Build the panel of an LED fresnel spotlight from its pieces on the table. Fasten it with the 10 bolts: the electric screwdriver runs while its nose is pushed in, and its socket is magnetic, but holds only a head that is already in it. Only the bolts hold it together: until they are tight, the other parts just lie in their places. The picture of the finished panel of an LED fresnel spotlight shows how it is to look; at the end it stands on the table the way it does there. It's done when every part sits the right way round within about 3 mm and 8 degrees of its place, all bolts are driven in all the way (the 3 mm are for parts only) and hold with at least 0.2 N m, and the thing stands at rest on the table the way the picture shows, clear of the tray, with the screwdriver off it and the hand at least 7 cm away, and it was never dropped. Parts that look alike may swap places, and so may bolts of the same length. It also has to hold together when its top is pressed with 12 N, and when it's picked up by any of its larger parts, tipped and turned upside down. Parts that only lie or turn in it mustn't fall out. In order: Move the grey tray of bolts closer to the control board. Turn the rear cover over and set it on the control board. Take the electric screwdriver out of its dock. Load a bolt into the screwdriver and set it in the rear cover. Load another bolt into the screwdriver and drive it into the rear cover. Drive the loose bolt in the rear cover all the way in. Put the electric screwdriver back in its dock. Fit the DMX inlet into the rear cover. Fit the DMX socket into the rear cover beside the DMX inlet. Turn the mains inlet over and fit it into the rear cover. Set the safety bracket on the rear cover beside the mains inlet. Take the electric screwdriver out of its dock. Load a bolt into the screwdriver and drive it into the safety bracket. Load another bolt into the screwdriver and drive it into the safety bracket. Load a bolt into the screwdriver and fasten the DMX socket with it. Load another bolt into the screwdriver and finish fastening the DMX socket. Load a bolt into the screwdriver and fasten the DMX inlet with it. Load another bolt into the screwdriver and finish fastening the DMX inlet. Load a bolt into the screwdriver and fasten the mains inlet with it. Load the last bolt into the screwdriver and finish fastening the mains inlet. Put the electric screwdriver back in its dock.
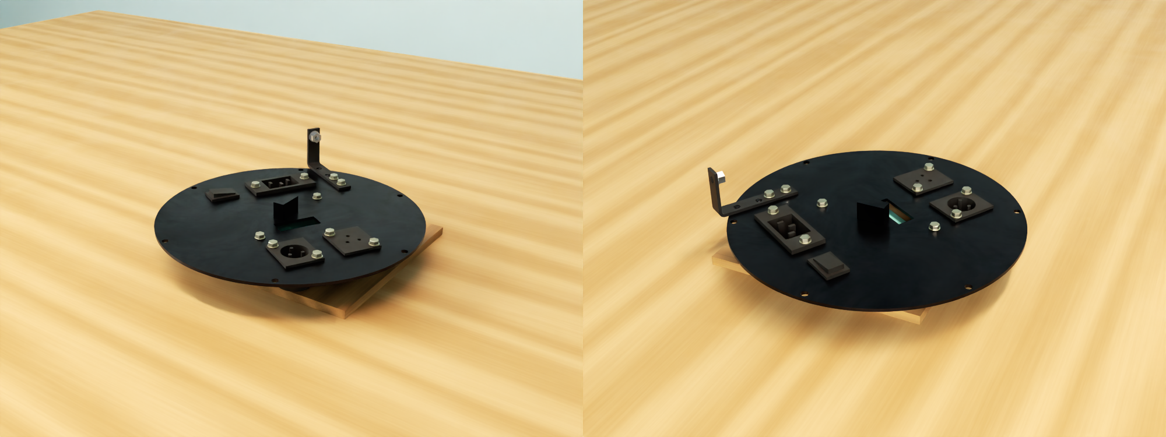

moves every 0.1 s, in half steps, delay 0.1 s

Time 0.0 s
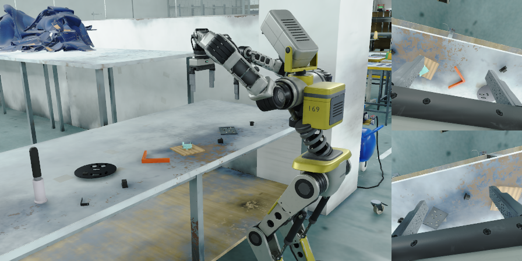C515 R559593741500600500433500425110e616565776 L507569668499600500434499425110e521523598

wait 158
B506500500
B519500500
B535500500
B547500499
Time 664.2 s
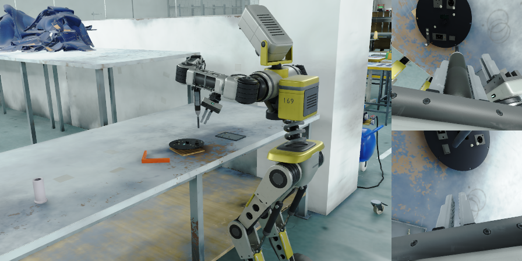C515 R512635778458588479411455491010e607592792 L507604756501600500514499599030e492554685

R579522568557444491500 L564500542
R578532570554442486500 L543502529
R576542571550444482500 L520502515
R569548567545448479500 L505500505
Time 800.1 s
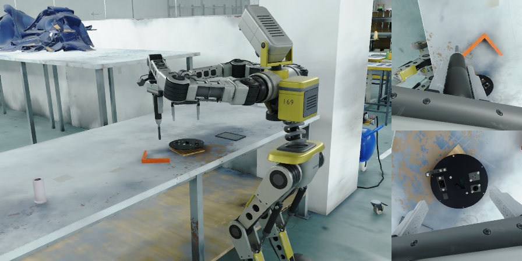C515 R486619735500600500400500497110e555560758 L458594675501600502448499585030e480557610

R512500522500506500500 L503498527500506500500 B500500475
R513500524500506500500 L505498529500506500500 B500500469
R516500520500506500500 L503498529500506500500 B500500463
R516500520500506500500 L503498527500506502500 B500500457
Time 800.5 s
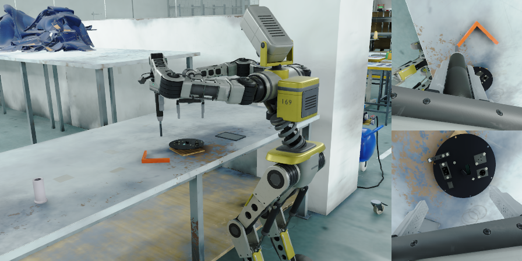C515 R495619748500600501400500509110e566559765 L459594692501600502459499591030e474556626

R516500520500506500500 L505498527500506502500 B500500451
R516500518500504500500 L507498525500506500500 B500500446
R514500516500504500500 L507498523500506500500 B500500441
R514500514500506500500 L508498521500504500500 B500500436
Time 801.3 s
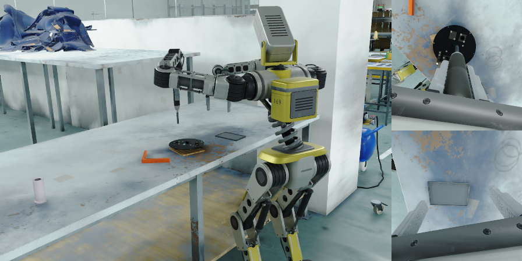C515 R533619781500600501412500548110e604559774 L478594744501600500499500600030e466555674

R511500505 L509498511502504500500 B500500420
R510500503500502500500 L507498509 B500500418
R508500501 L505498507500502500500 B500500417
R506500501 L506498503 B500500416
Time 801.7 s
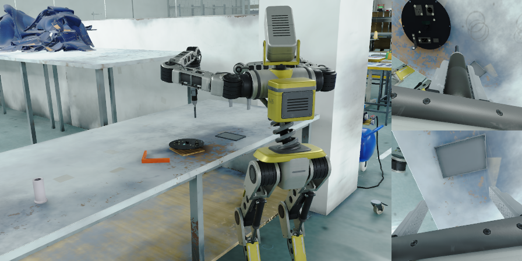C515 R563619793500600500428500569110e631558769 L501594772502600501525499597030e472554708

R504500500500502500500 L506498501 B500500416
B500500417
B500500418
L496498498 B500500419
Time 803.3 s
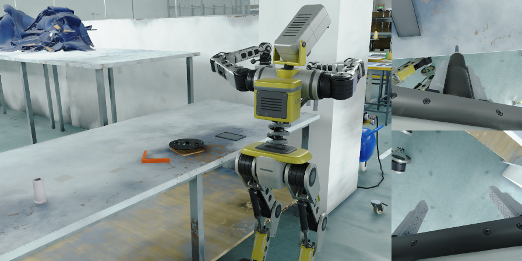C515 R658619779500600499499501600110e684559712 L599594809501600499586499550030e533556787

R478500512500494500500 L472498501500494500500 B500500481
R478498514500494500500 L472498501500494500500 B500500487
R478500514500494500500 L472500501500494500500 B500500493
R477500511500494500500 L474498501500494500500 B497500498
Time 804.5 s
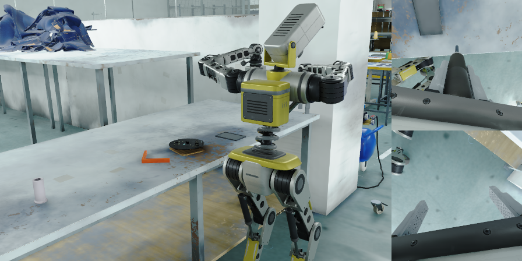C515 R636619759500600500497500600110e657560687 L577594787501600499585499552030e508557761

L500498500 B433500500
B433500500
B435500500
B440500500
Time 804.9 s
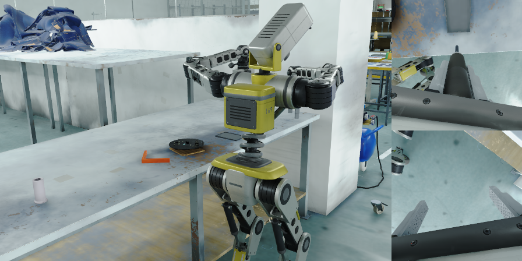C515 R617619736500600500497500600110e638560665 L558594764501600499585499552030e489557739

B445500500
B451500500
B459500500
B469500500
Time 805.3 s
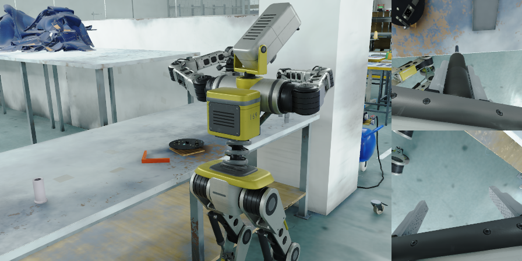C515 R602619718500600500497500600110e623560649 L542594747502600500585499552030e475557722

B479500500
B490500500
R500500502 L500498502 B498500502
R496500504498498500500 L496500502 B501500508
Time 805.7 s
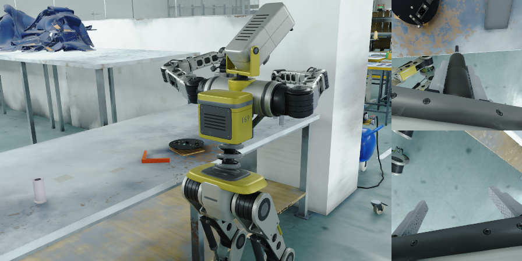C515 R597619712500600500497500600110e620560644 L537594741502600500585499552030e471557718

R487500507500496500500 L484498500500496500500 B500500516
R479500510500494500500 L472498499500494500500 B499500524
R475500511500494500500 L470498498500494500500 B499500531
R474500513500494500500 L470498498500494500500 B500500537
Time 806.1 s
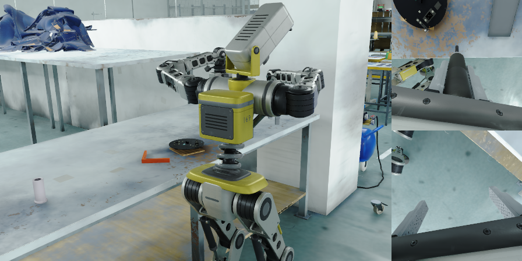C515 R590619717500600500490500599110e615560649 L528594741501600500581499558030e464557714

R475500511500494500500 L470498496500494500500 B500500544
R473500509500492498500 L470498494500494500500 B500500551
R473500507500494498500 L471498492500494500500 B499500557
R475500505500494500500 L473498493500494500500 B500500563
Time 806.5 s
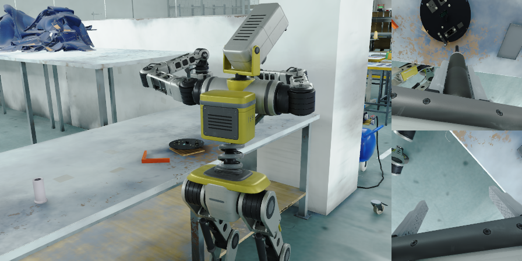C515 R569619725501600499472501596110e602561661 L504594737501600500570499572030e445559700

R477500503502494500500 L475498493500494500500 B500500568
R479500504502496500500 L479498491 B500500571
R482498502500496500500 L483496490500496502500 B500500575
R484498500500496500500 L485496490 B500500578
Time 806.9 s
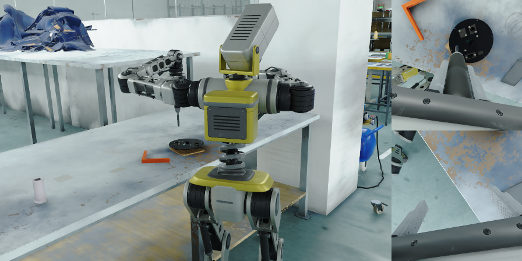C515 R535619729501600500447501585110e578562675 L469594724501600500548499588030e420561668

R488500499e494526499 L487498492500496500500 B500500580
R500500502500502500500e502508500 L491498493e495504489 B500500582
R509502507500506500500 L495500493 B500500583
Re504486500 L496500496 B500500582
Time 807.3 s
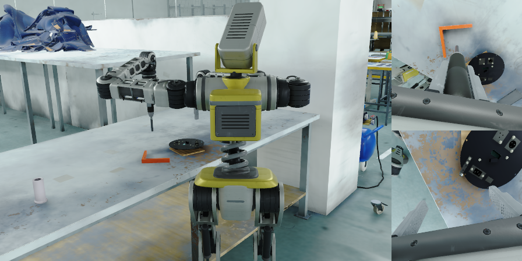C515 R506619725501600499429501571110e563564681 L443594705501600501525499597030e410561644

B500500581
B500500581
R500500498500498502500 L502498502 B500500579
R497498494500496502500e502508502 L503498506 B500500575
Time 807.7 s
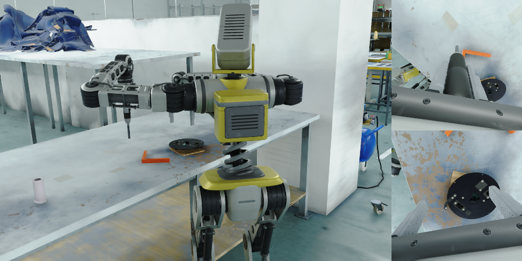C515 R478619715501600500415501552110e543562686 L421594678501600501501499600030e404561611

R499498494500496500500e500522500 L507498511500502500500e501498510 B500500571
R504498500 L509498513 B500500568
R511500507500502500500e511488509 L506496515500504500500 B500500563
R513502512500504500500 L506500515e498494514 B500500557
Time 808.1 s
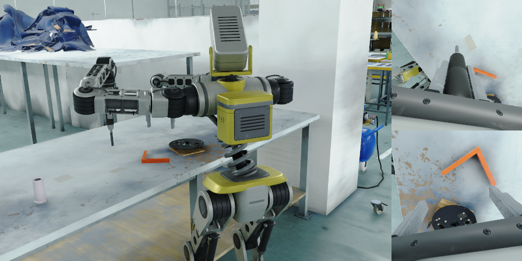C515 R453619697501600500404501528110e522564686 L407594650501600501477499597030e407561579

R514498516500506500500 L508496521500504500500 B500500551
R516500516500506500500 L509496523500506500500 B500500546
R518502516500506500500 L507500523500506500500 B500500539
R518500518500506500500 L505500527500506500500 B500500531
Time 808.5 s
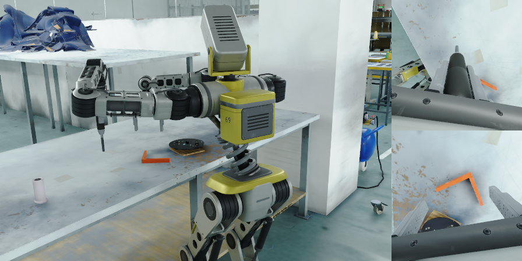C515 R444619688501600500402501518110e515562687 L403594636501600501467499595030e410560567

R518498520500506502500 L506498531500506502500 B500500524
R519500522500506500500e519488524 L508498531500506502500 B500500516
R519500522500508500500 L508498531500506500500 B500500508
R519500522500508500500 L508498531500508500500
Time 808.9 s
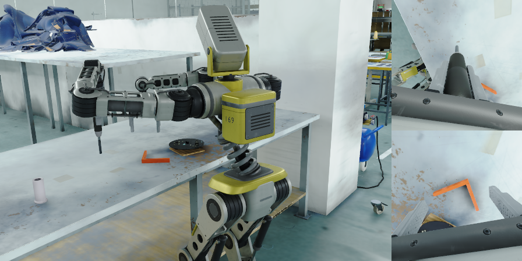C515 R441619685501600501401501515110e513561691 L402594632500600501464499593030e412558563

R518500520500506500500 L507498527500506500500
R512498514 L504496519
R505500505 L501498508502502500500
hold
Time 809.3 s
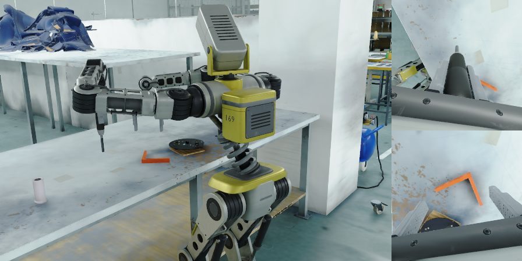C515 R444619689500600501402500519110e516560695 L403594637501600501468500595030e411556568

L500498500500500500500
hold
R502500500
R502500502500502500500 L502498502
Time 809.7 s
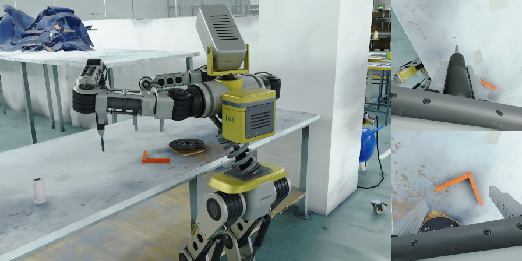C515 R444619689500600501402500519110e516560695 L403594638501600501469499595030e411556568

hold
R500500498500498500500 L500498498
hold
hold
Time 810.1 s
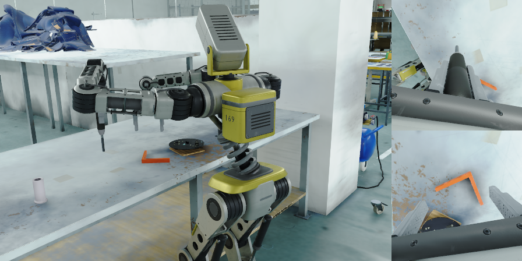C515 R445619689500600501402500519110e516560696 L403594638501600501468499595030e411556568

hold
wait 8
L494498497500498500500
L485500490500492500500
L468500478500484500500
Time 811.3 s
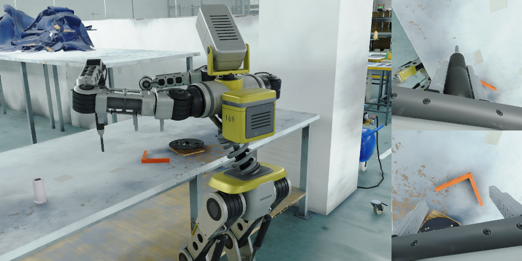C515 R445619689500600501402500518110e516560696 L402594637501600501467499594030e411556567

L452500466500474500500
L439502454500466500500
L428504447500460500500
L420502442500456502500
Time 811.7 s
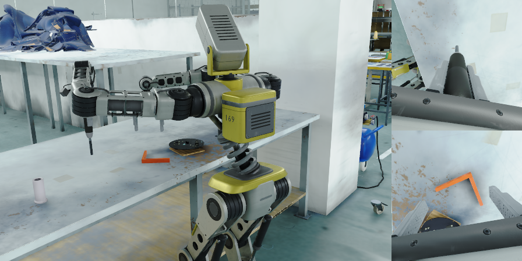C515 R445619689500600501402500518110e516560696 L391595629501600501448499585030e412558563

L418502442500454502500
L418500442500454500500
L419500440500454500500
L420500440498454502500
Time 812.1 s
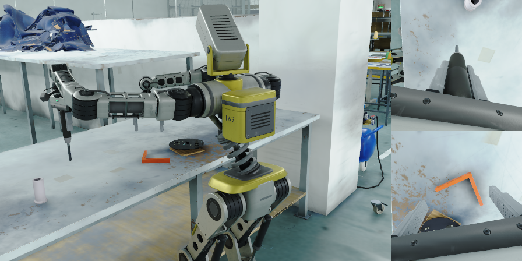C515 R445619689500600501402500518110e516560696 L373595616501600502422499562030e413560559

L422500440498454502500
L426502445500458502500
L431502452500462502500e496488520
L446502463500470500500
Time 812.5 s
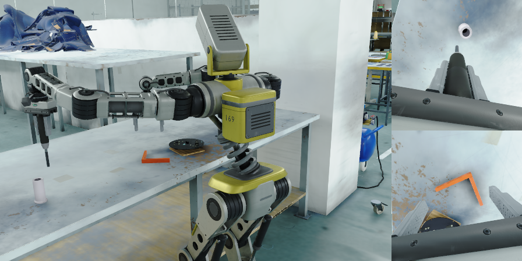C515 R445619689500600501402500518110e516560696 L355597602500600501405500530030e412559561

L462500477500480502500
L477500487500490502500
hold
hold
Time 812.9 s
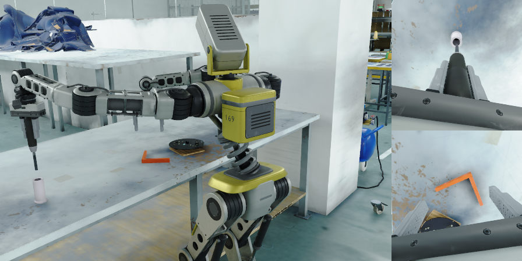C515 R445619689501600501402500518110e516560696 L349597598500600501402499520030e411558565

hold
hold
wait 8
L500500500
L502508498
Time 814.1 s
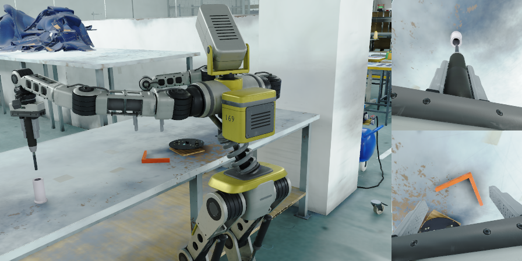C515 R445619689501600501402500518110e516560696 L349597598499600501402499521030e411558564

L502520496
L501534494
L501546494
L503556494
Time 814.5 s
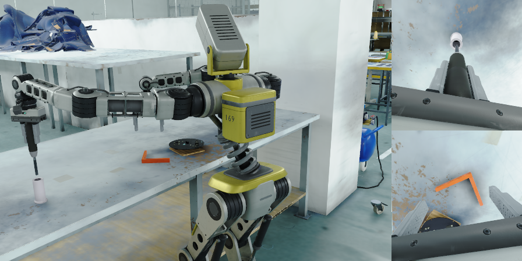C515 R445619689500600501402500518110e516560696 L349603597500600501402499521030e412560563

L503560494
L500560496
L500554500
L500546500
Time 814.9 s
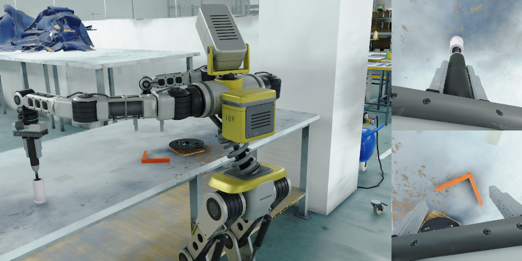C515 R445619689501600501402500518110e516560696 L350618597500600501402499521030e412564560

L500538500
L502528500
L502520500
L500512500
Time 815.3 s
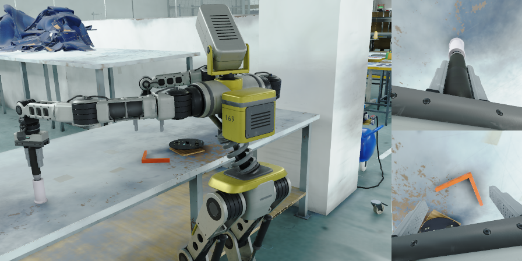C515 R445619689501600501402500518110e516560696 L350624597500600501402499521030e412566560

L500508500
hold
L500502498
hold
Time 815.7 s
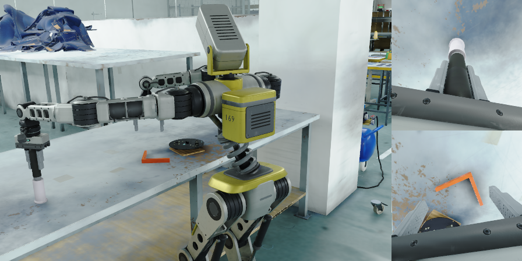C515 R445619689500600501402500518110e516560696 L350626597500600502402499521030e412566560

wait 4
L500502498498498500530
hold
hold
L500500500
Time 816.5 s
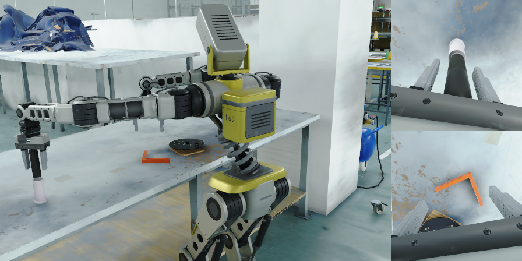C515 R445619689500600501402500518110e516560696 L350626597500600501402499520060e412566560

hold
L500494500
L500486500
L500474500
L498462500
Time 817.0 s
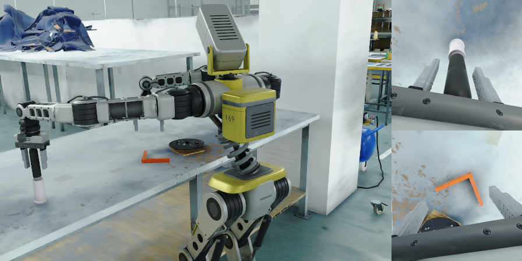C515 R445619689500600501402500518110e516560696 L350625597500600501402499520060e412566560

L498450502
L498442502
L500438502
L500436502
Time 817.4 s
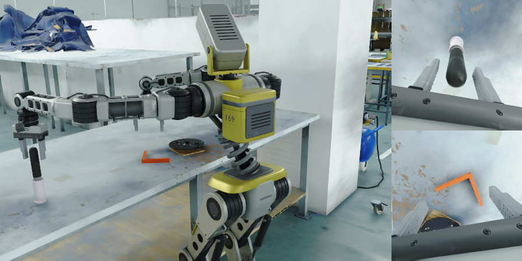C515 R445619689500600501402500518110e516560696 L349613597500600501402499520060e412563561

L500442500
L502452500
L502466500
L500478500
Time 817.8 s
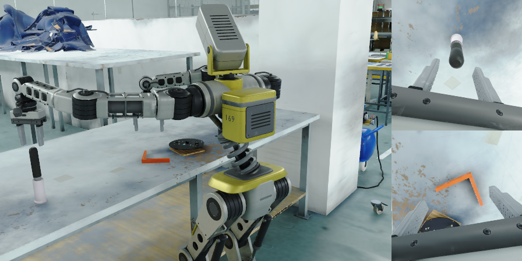C515 R445619689500600501402500518110e516560696 L350601597500600501402499520060e412560562

L500488498
hold
L500500500
hold
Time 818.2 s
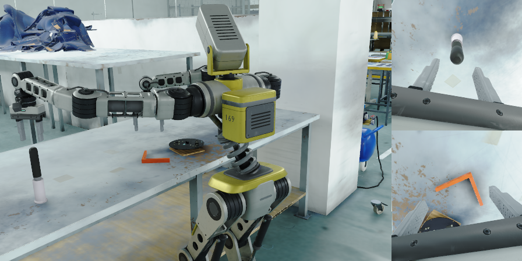C515 R445619689500600501402500518110e516560696 L350599597500600501402499520060e412560563

hold
hold
hold
hold
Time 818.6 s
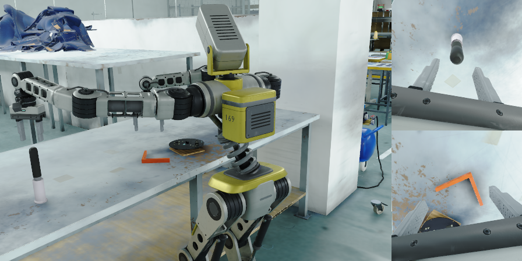C515 R445619689500600501402500518110e516560696 L350599597500600501402499520060e412560563

hold
hold
hold
hold
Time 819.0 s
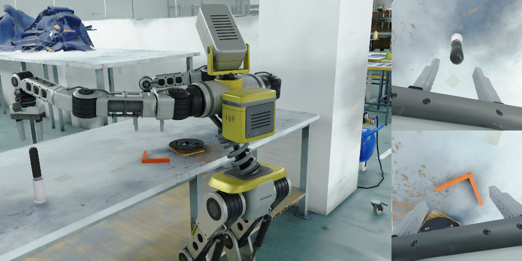C515 R445619689500600501402500518110e516560696 L350599597500600501402499520060e412560563

done
